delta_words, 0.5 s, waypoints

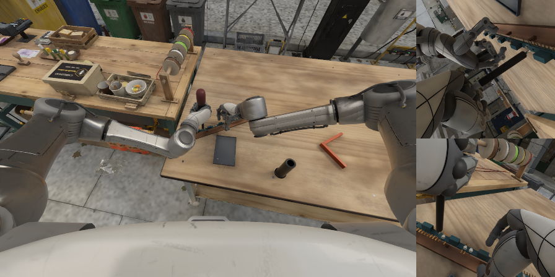R 62 644 482, -24 97 -10, -37 0 93, 21, tips 15 25 122, 17 77 124, 7 47 81, -11 43 71. L -55 531 508, -33 12 94, -94 -6 -33, 0, tips 23 -66 114, 22 -45 68, 5 -43 70, -11 -40 64. Base. Head 0 58. Camera 680, 0 85 53, 100 0 0

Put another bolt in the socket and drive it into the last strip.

R right 0t499500500i500499500m500500500r500500500 L left 2 down 3 tipaway 0t501496497i499499496m501493495r499492495 B500500500
